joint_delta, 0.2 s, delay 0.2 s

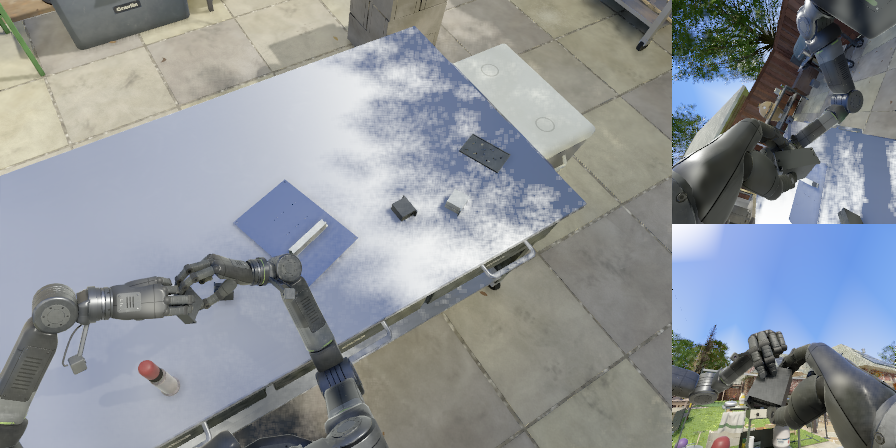R joints 30 12 -1 96 119 -67 -36, 467 -77 302, -12 98 -15, 42 19 89, 53, tips 15 12 125, 24 79 126, 6 79 126, -10 41 66, -22 39 59. L joints 81 24 -56 90 119 -68 -66, 452 -54 320, 14 -54 -83, 51 76 -41, 24, tips 15 -26 124, 24 -65 125, 6 -65 126, -10 -43 56, -22 -42 50. Torso joints 254. Base. Camera 23 -128 1244, 41 -28 -87, -50 -87 4

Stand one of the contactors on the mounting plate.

R500500500500500500500482t501517498i500490499m500489497r500500495l501501497 L500500500500500500500485t501485496i499508499m499507498r500500500l500500500 B500500500
